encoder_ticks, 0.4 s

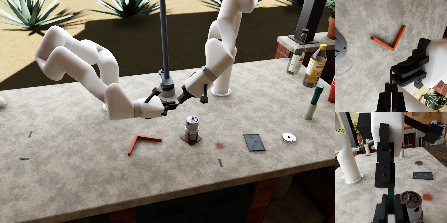R joints 101 -52 -94 147 50 43 -124, 398 -81 201, -11 99 -12, 99 9 -14, 9. L joints 47 -9 -12 138 59 42 1, 386 -20 227, -5 -70 -71, 16 -71 69, 1. Camera 1367 -335 930, -77 19 -61, 24 97 0
3195,1458,980,3716,2618,2535,632,9,2585,1940,1914,3615,2719,2529,2058,1

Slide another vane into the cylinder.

3188,1461,981,3717,2613,2542,635,24,2584,1939,1913,3616,2720,2529,2057,0
